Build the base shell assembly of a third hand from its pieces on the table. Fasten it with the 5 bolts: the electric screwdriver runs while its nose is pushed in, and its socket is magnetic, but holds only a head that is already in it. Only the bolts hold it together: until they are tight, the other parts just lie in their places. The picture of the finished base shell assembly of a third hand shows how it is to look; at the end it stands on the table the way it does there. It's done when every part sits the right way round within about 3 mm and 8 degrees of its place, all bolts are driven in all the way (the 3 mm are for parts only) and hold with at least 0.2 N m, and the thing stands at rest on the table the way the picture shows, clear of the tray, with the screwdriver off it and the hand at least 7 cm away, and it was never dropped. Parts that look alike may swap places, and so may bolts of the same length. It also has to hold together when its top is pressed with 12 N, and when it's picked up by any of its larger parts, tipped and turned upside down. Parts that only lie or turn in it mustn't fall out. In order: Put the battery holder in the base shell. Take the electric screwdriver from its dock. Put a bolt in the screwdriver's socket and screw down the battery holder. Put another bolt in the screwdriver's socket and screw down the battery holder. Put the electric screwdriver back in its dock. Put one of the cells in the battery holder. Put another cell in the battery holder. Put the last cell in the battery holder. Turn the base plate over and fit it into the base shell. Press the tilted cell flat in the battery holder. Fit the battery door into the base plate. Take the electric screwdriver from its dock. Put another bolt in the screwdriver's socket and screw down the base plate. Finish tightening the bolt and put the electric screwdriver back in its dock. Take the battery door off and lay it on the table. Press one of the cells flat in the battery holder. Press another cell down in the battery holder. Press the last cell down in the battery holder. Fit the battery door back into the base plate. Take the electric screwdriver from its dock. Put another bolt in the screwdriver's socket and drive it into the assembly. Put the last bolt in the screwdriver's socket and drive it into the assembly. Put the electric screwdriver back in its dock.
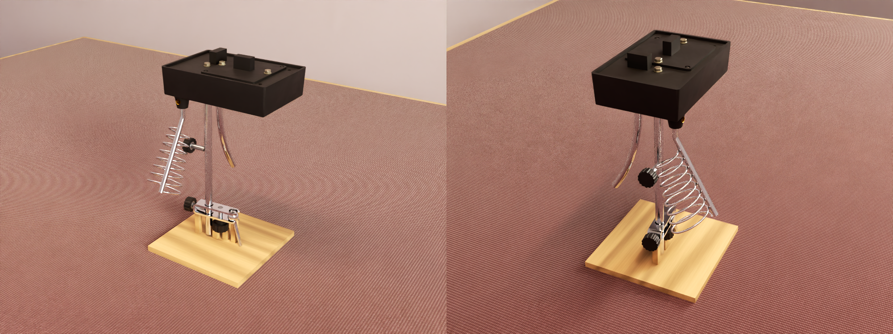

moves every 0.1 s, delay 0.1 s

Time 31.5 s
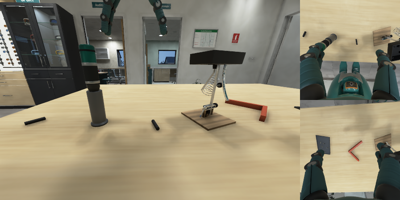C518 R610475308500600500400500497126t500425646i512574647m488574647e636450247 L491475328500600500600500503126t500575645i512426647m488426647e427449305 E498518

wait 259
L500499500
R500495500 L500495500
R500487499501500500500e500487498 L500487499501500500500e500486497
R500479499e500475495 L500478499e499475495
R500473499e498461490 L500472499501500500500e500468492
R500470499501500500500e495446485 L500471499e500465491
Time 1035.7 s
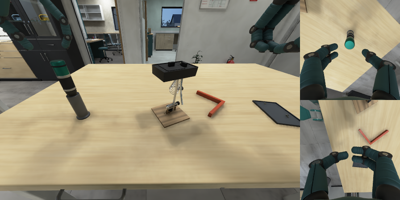C535 R565510310502600499502501600007t500488629i512511631m488511631e621465264 L434506326500600500414500450060t500539645i512462647m488462646e386466272 E500535

hold
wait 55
L501504501t500499500i500501500
L502514501499500502500t500493499i500506499m500506499
L502523501t500482497i500514498m500513498
L501527500499500501500t500472493i500521496m500522496
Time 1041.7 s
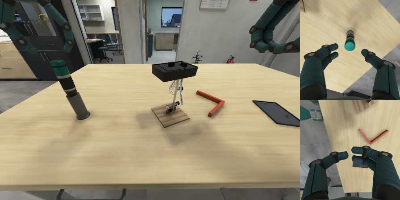C535 R565510310502600499502501600007t500488629i512511631m488511631e621465264 L434511327498600499414498449053t500535645i512465646m488464646e387467272 E500535

L499530499t500476493i500519496m500520496
L499532498t500511503i500493502m500494502
L498539497t500521506i500488503m500488503
L497551497t500524507i500486503m500486504e498519496
L498535502t500511502i500494501m500493501
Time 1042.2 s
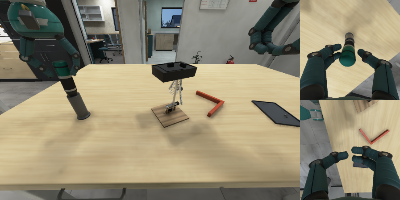C535 R565511309502600498502502600007t500488629i512511631m488511631e621466264 L434528326498600498414497450045t500532645i512469647m488469646e386474271 E500535

L499522499t500501500i500499500m500499500
L499520496t500496499
L500509499
hold
L500500501
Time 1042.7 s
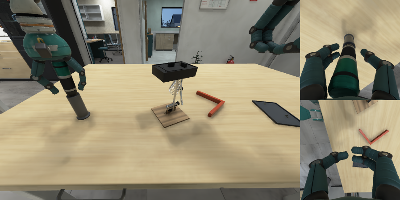C535 R565510309502600499502501600007t500488629i512511631m488511631e621466264 L433538325498600498414497450052t500535645i512466647m488466647e386480270 E500535

hold
hold
hold
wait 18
L500502500499500501500
L500505500498500503500
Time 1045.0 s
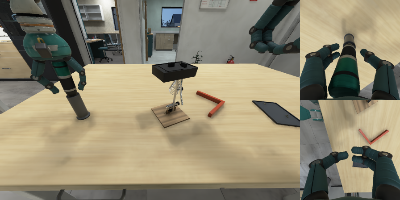C535 R565510309502600499502501600007t500488629i512511631m488511631e621466264 L433538326498600499414498450052t500535645i512466647m488466647e386480270 E500535

L500505501
hold
hold
hold
hold
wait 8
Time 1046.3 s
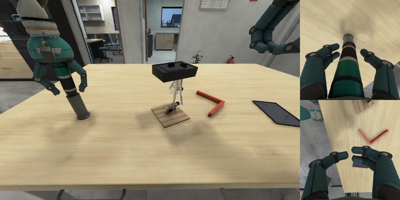C535 R565510309502600499502501600007t500488629i512511631m488511631e621466264 L433540326495600497414494450052t500535645i512466647m488466647e387480271 E500535

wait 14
L500502500
hold
L500502499
L500502499
hold
L499503500
